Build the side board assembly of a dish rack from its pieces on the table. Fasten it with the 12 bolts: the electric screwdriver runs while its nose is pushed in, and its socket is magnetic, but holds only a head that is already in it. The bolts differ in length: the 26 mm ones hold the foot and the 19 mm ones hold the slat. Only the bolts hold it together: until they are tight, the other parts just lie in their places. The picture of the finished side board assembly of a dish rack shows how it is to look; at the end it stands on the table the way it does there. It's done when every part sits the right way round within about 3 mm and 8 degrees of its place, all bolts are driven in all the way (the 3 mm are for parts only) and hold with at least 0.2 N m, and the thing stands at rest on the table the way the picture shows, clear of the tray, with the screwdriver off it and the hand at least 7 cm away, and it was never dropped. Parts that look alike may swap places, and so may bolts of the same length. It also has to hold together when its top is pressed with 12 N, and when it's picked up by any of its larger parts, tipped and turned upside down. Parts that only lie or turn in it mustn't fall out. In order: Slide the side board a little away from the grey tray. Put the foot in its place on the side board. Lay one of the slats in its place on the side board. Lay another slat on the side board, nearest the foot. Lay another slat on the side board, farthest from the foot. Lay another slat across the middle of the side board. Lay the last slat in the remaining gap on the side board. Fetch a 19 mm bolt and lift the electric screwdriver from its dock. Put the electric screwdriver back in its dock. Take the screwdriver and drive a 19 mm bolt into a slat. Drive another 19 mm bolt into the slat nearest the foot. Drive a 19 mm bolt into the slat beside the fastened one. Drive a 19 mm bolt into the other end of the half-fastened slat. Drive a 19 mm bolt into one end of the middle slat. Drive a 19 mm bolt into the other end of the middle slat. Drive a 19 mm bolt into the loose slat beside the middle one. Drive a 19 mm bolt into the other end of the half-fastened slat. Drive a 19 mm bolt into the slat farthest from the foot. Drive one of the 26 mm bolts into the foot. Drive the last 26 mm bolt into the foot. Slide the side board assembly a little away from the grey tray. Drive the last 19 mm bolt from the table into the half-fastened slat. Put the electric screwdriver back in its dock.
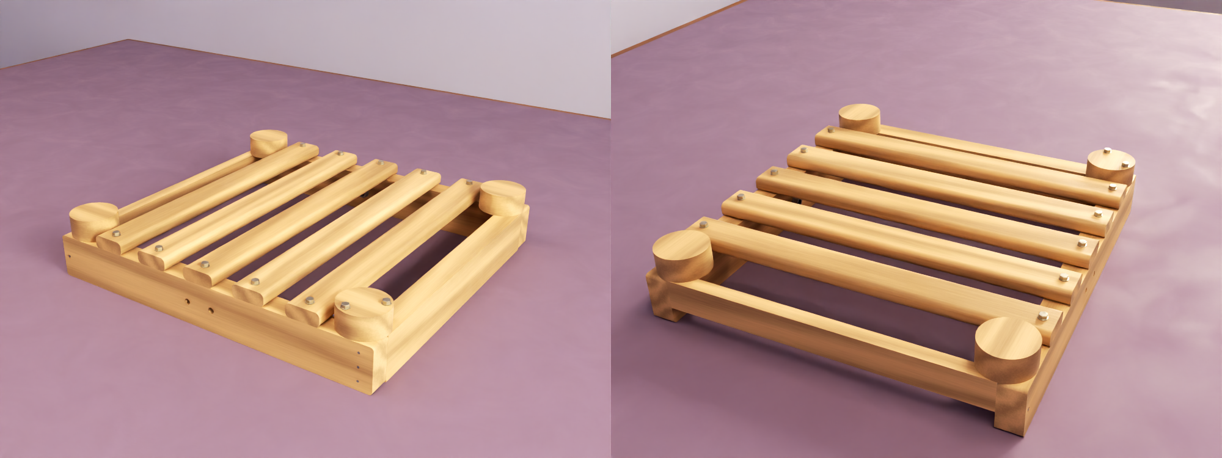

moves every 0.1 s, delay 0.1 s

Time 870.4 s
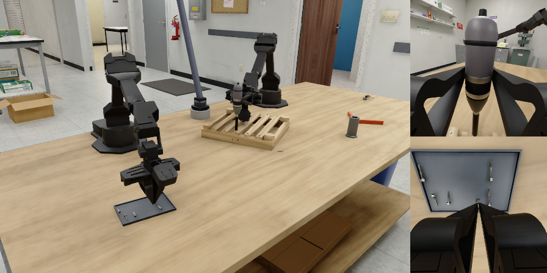C523 R467623427505600498585497553002 L531586543462491408408501538035

R551461531499507482500 L500506500
R559464537501508480500 L500506500
R563463540502509479500 L500507500
R563461542504509479500 L500508500502500499500
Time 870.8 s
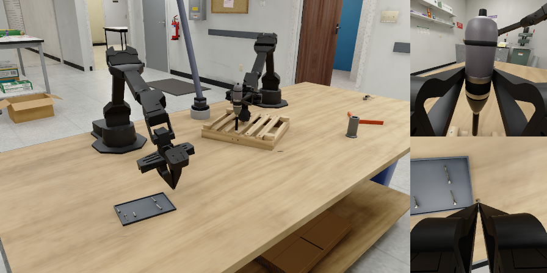C523 R483618438522598501587480544002 L531587543462491408408501538035

R562459543505510479500 L500509500
R560458544506510479500 L500510500
R559457544507510479500
R555457543508509481500 L501510500503500499500
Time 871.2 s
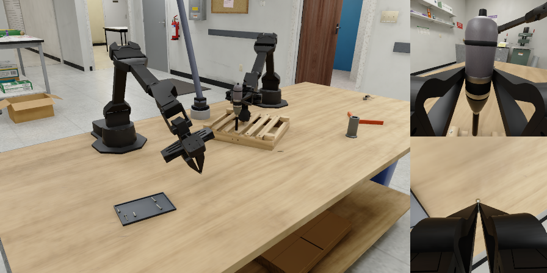C523 R501612451540591507586460531002 L531587543462492408408501538035

R551457541509509482500 L501510500
R542460536507507485500
R533464528505506487500 L500510500
R522469518
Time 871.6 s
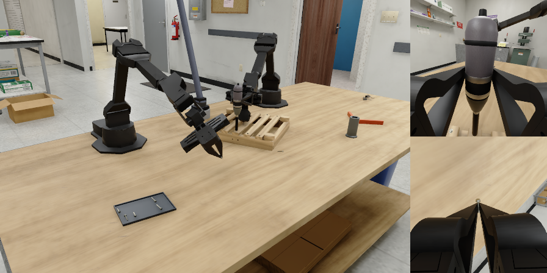C523 R514606463553584514582445518002 L531587543462492408408501538035

R512473510500502493500 L500510500
hold
hold
hold
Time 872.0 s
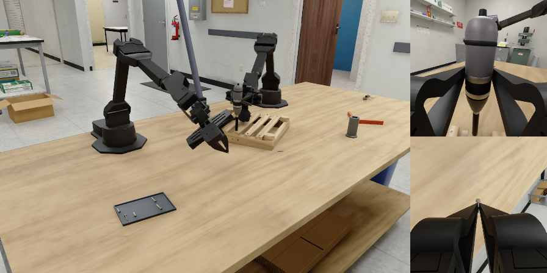C523 R517605465556582515580442516002 L531587543462492408408501538035

L500511500
hold
hold
hold
